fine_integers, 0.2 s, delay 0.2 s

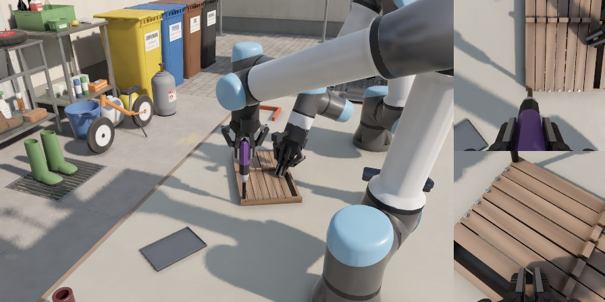R 323 -18 813, 22 38 -90, 87 -50 0, 9. L 393 148 948, 2 0 -100, -89 -45 -1, 29. Camera 72 1046 1454, 34 -82 -47, -93 -38 -2
32277,-1754,81293,-24772,-14315,-5763,861,39320,14753,94769,-26688,16468,-283,2860

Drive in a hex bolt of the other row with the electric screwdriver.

32181,-1740,80398,-24809,-14328,-5645,953,39227,14808,94084,-26666,16456,-320,1834
